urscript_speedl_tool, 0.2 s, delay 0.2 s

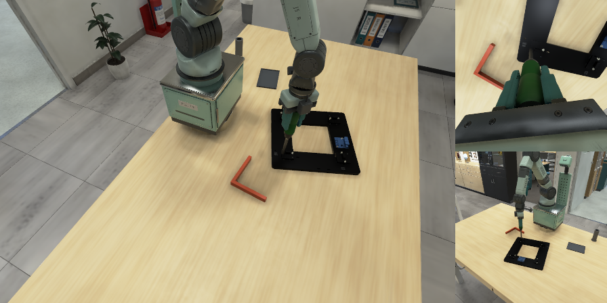R 195 554 541, 0 100 0, 95 0 31, 33. Camera 743, -1 79 61, 100 1 0

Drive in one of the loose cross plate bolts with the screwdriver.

speedl(in_tool([0.000, 0.000, 0.000, 0.00, 0.00, 0.00]), a=5)
rq_move(255)
